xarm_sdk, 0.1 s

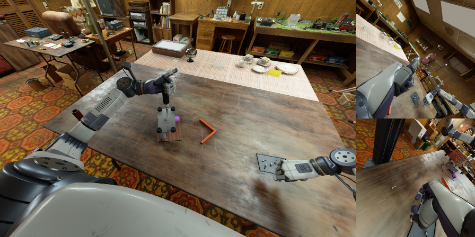R 434 -341 51, 0 0 -100, -32 95 0, 6, tips 18 31 106, 18 62 107, 6 43 74, -10 40 66, -21 39 60. L 513 195 337, -26 -97 -2, -97 26 -3, 0, tips 66 -95 79, 22 -35 64, 5 -33 67, -11 -33 67, -28 -42 74. Base. Head 22 49. Camera 122 29 649, 60 24 -76, 37 -93 0
right.set_servo_cartesian([433.9, -341.0, 50.7, 179.9, 0.2, -161.4])
right.set_gripper_position(57)
right.move_thumb(17.7, 31.3, 106.4)
right.move_index(18.3, 62.4, 107.4)
right.move_middle(6.0, 43.1, 74.4)
right.move_ring(-9.9, 40.2, 65.9)
right.move_little(-21.0, 39.0, 59.6)
left.set_servo_cartesian([513.4, 194.9, 337.2, -132.2, -88.0, -152.9])
left.set_gripper_position(0)
left.move_thumb(65.7, -95.0, 79.4)
left.move_index(22.2, -35.3, 64.3)
left.move_middle(4.8, -33.4, 67.1)
left.move_ring(-11.1, -32.8, 67.0)
left.move_little(-28.4, -41.7, 73.6)
base.move(0.0, 0.0, 0.0)
head.move(22.0, 49.4)

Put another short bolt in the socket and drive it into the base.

right.set_servo_cartesian([418.1, -336.5, 46.7, 179.9, 0.2, -151.4])
right.set_gripper_position(55)
right.move_thumb(17.7, 31.4, 107.2)
right.move_index(18.3, 62.2, 107.3)
right.move_middle(5.9, 43.2, 74.6)
right.move_ring(-10.0, 40.2, 65.9)
right.move_little(-21.6, 39.0, 59.2)
left.set_servo_cartesian([513.2, 194.8, 337.5, -139.0, -87.7, -146.0])
left.move_thumb(64.1, -96.0, 79.6)
left.move_index(22.0, -38.7, 59.1)
left.move_middle(4.8, -37.8, 60.6)
left.move_ring(-11.3, -35.5, 61.7)
left.move_little(-28.5, -41.5, 71.8)
head.move(21.9, 49.4)
